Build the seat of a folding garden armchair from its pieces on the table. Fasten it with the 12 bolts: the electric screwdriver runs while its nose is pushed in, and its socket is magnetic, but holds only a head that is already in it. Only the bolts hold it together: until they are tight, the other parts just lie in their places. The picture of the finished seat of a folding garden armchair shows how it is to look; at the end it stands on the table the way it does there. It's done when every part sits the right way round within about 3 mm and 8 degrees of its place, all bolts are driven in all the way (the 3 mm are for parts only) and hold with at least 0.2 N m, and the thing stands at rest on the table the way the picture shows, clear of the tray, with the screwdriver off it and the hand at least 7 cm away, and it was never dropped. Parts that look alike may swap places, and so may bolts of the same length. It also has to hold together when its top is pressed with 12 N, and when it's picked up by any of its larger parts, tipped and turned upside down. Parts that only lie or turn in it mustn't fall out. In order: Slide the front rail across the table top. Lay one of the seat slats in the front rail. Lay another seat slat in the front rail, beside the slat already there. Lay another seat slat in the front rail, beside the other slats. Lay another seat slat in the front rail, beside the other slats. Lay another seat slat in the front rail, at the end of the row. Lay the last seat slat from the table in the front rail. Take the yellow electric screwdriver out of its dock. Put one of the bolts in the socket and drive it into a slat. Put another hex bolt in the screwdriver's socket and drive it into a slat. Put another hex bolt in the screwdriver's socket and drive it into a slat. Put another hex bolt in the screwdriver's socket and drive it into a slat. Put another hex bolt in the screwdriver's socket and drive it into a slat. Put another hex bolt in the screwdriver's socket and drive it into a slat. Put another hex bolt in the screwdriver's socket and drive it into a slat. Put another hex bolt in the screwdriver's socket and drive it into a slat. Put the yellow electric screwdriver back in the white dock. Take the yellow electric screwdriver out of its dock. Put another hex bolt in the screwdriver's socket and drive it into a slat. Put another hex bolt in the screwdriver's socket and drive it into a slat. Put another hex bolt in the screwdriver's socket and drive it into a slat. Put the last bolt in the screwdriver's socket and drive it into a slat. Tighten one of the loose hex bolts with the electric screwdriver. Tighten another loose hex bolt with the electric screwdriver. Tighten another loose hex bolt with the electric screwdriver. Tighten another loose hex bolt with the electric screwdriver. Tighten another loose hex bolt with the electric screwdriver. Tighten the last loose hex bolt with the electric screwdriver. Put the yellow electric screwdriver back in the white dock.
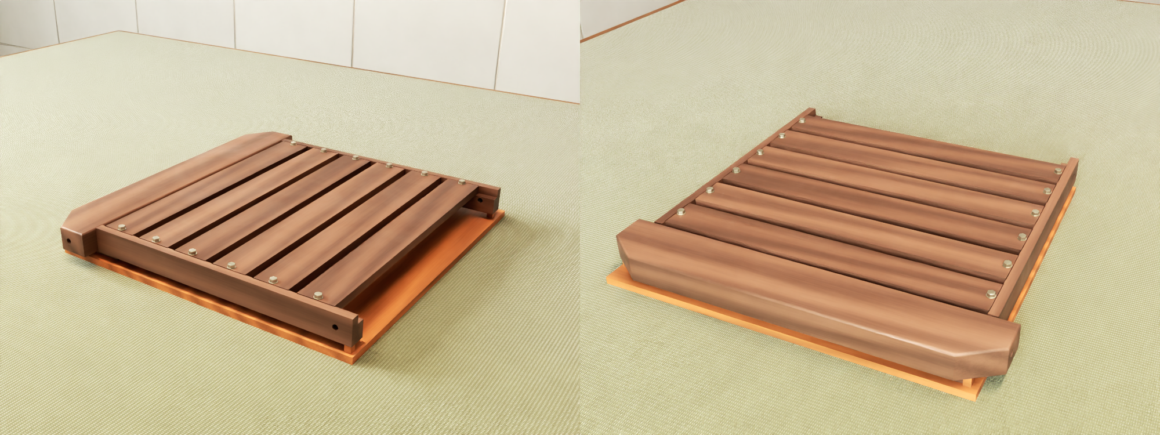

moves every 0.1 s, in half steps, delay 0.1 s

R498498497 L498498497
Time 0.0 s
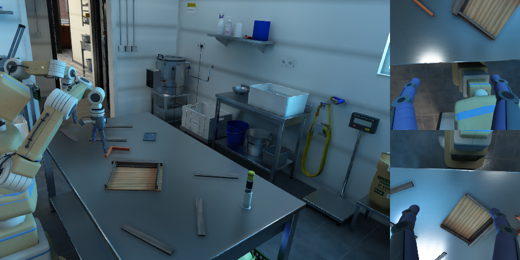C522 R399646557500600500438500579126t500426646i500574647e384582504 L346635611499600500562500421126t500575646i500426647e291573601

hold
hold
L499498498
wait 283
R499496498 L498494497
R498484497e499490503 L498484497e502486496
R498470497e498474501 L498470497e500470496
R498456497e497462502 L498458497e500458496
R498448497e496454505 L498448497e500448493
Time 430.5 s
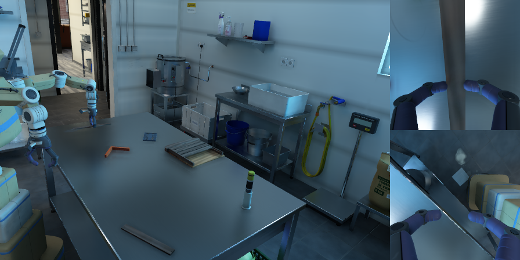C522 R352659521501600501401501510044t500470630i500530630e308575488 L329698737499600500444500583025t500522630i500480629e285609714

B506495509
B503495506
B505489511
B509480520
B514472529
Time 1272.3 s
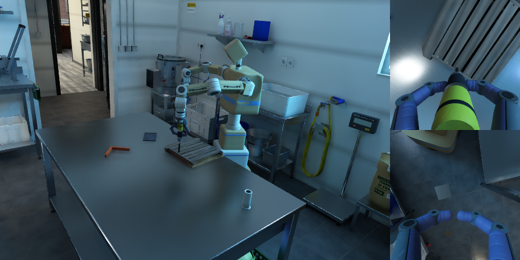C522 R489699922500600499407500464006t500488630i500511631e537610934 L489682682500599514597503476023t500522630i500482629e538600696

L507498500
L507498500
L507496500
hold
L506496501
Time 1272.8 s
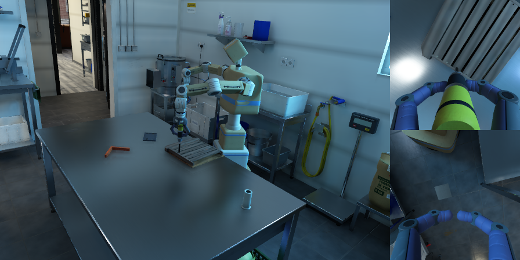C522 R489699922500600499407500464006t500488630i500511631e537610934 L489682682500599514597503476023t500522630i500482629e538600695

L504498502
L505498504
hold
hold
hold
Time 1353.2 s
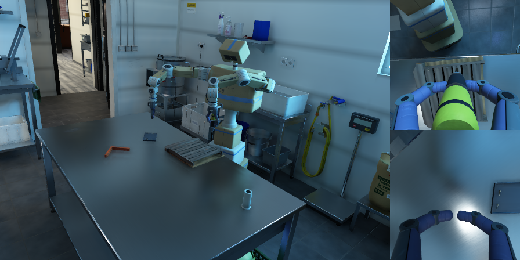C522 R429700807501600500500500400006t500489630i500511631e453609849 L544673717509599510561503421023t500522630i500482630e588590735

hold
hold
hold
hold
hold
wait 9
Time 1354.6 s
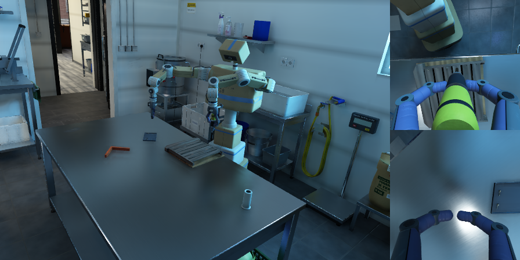C522 R429700807501600500500500400006t500489630i500511631e453609849 L544673717509599510561503421023t500522630i500482630e588590735

Lt500481488
hold
hold
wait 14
L507506503
L505516504
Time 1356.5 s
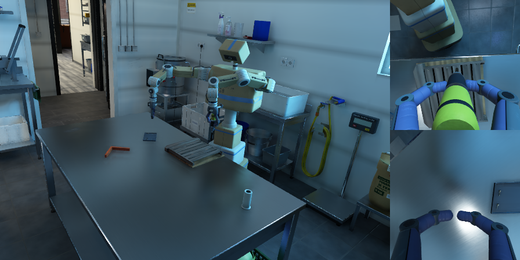C522 R429700807501600500500500400006t500489630i500511631e453609849 L544673717509599510561503421023t500522630i500482630e588590735

L504522507
L504522507
L506516506
L507510503
L507506503
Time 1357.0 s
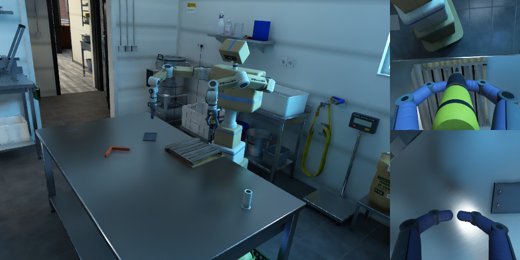C522 R429700807501600500500500400006t500489630i500511631e453609849 L544679718509599510561503421023t500522630i500482630e588594734

L506504501
hold
hold
L504498502
L504498500
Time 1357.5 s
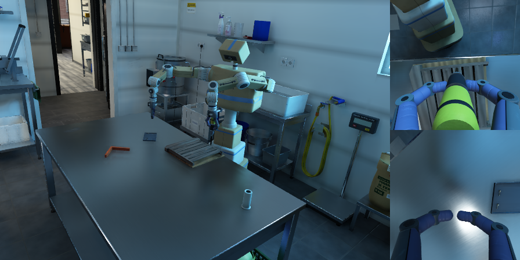C522 R429700807501600500500500400006t500489630i500511631e453609849 L544680718509599510561503421023t500522630i500482630e588595734

L507498500
L508498502
hold
L505498504
hold
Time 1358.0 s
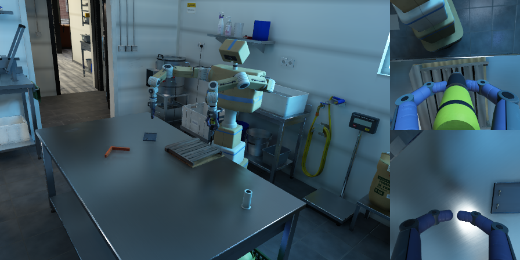C522 R429700807501600500500500400006t500489630i500511631e453609849 L544680718509599511561503421023t500522630i500482629e588595733

L503498501
hold
L507498500
L508498502
L507498503
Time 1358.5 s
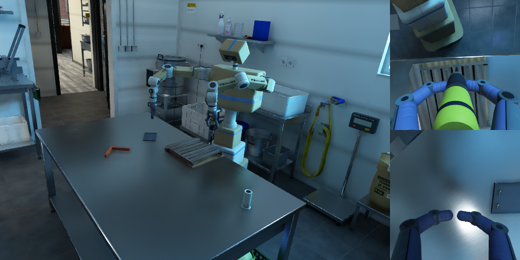C522 R429700807501600500500500400006t500489630i500511631e453609849 L544680718509599510561503421023t500522630i500482629e588595734

hold
hold
L504498502
hold
hold
hold
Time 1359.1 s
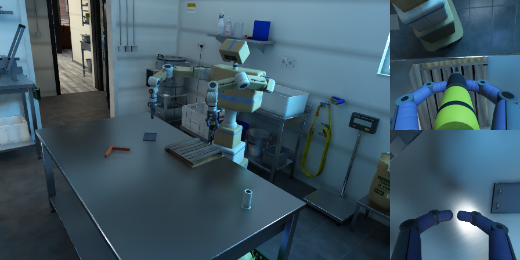C522 R429700807501600500500500400006t500489630i500511631e453609849 L544680718509599510561503421023t500522630i500482629e588595734

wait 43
L505496504
L506494506
hold
L506496501
L504498500
hold
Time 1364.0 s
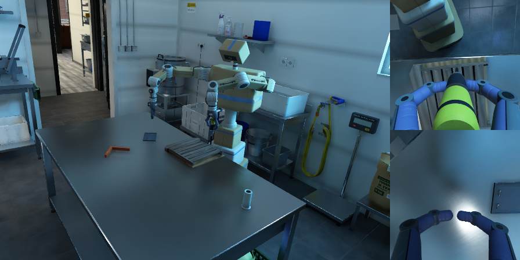C522 R429700807501600500500500400006t500489630i500511631e453609849 L544680718509599510561503421023t500522630i500482629e588595734

L506498501
hold
L507498503
L508496505
L506496506
hold
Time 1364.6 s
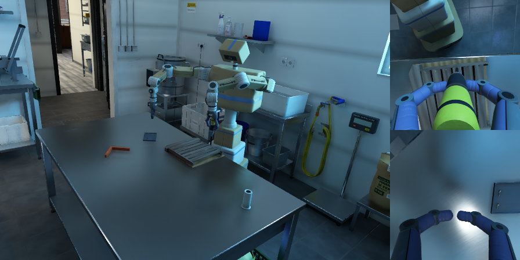C522 R429700807501600500500500400006t500489630i500511631e453609849 L544680718509599510561503421023t500522630i500482629e588595734

L501498502
hold
L507496500
L510496501
L509496504
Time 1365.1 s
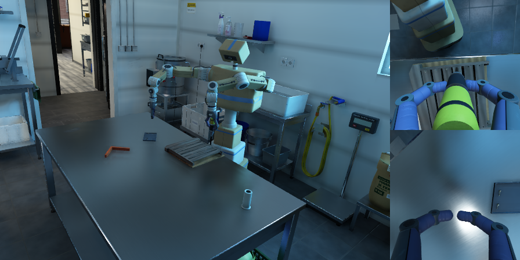C522 R428700807501600500500500400006t500489630i500511631e453609849 L543681718509599510561503421023t500522630i500482629e587595734

L506496506
L502496503
hold
L504498502
hold
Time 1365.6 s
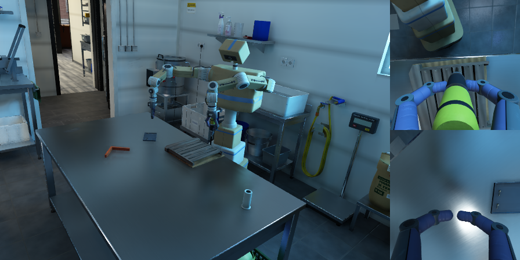C522 R429700807501600500500500400006t500489630i500511631e453609849 L543681718509599510561503421023t500522630i500482629e587595734

L507498503
hold
hold
L506496501
hold
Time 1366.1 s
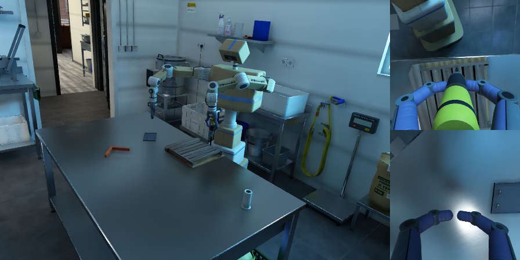C522 R429700807501600500500500400006t500489630i500511631e453609849 L544681718509599510561503421023t500522630i500482629e587596734

hold
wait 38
L507500503
hold
hold
L507496500
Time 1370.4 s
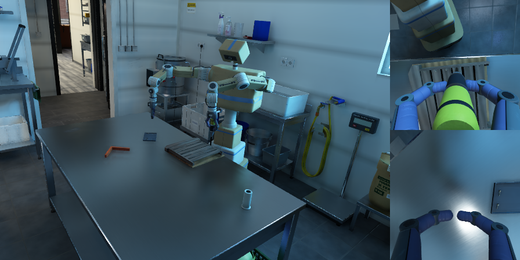C522 R429700807501600500500500400006t500489630i500511631e453609849 L544681718509599510561503421023t500522630i500482629e587596734

hold
L506498501
hold
L506500501
hold
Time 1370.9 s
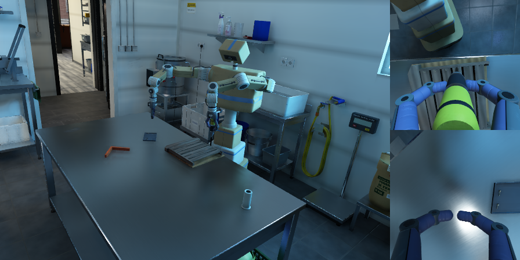C522 R429700807501600500500500400006t500489630i500511631e453609849 L544682718509599510561503421023t500522630i500482629e587596734

L507498500
L509496499
hold
L507496503
hold
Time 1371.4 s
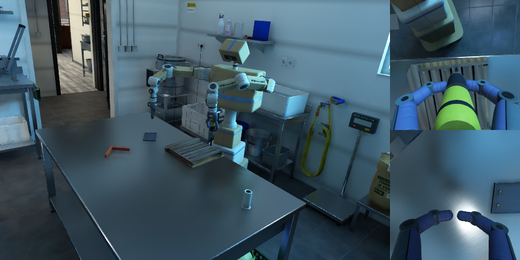C522 R429700807501600500500500400006t500489630i500511631e453609849 L544682717508599511561503421023t500522630i500482629e588596733

L505496504
L505496504
L503496505
hold
L503496505
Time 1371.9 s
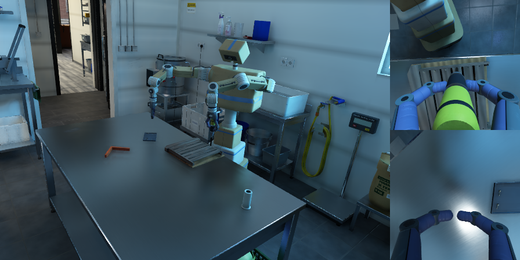C522 R429700807501600500500500400006t500489630i500511631e453609849 L544682718509599510561503421023t500522630i500482629e588596733

hold
L507496503
L507496500
L509496499
hold
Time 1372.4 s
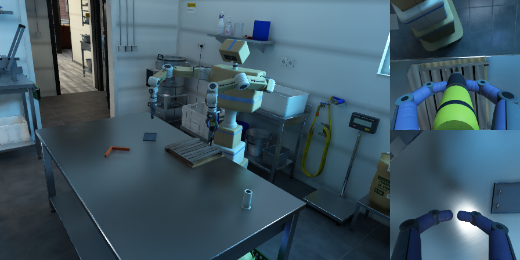C522 R429700807501600500500500400006t500489630i500511631e453609849 L544682718509599510561503421023t500522630i500482630e587596734

hold
hold
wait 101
L505492504
hold
hold
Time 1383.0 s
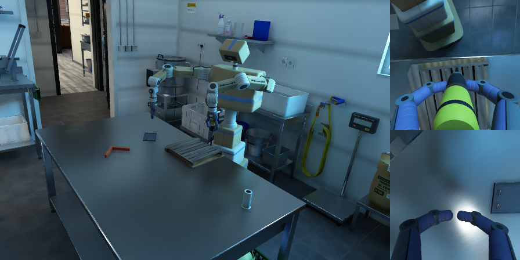C522 R429700807501600500500500400006t500489630i500511631e453609849 L544682717509599510561503421023t500522630i500482630e588596733

L507498503
hold
L506500501
L504500502
L505500504
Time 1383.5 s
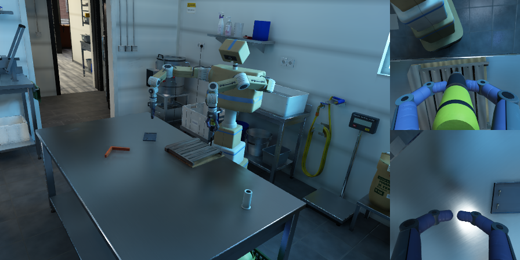C522 R429700807501600500500500400006t500489630i500511631e453609849 L544682717509599510561503421023t500522630i500482629e588596733

L505500504
L505500504
L503498505
hold
L506498501
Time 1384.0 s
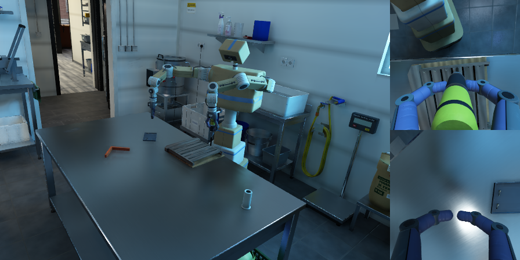C522 R429700807501600500500500400006t500489630i500511631e453609849 L544682718509599510561503421023t500522630i500482630e587596734

L507498500
hold
hold
L507498500
hold
L507498500
